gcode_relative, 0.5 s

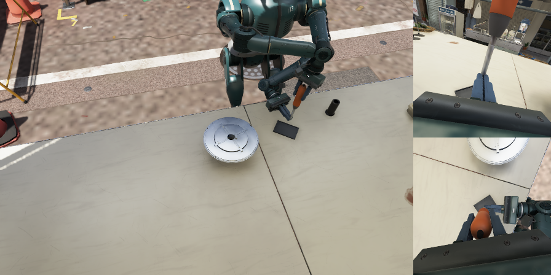R 520 -21 1023, 13 -22 -97, -86 -50 0, 32. L 508 -20 854, 95 26 -16, 26 -97 0, 2. Base. Camera 1240 -597 1914, -55 13 -83, 22 97 0

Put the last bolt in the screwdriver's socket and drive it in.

T1 G91 G1 X0.0 Y0.0 Z0.0 A0.0 B0.0 C0.0 S0.3
T2 G91 G1 X0.0 Y-0.1 Z-1.6 A0.0 B0.0 C0.0 S9.6
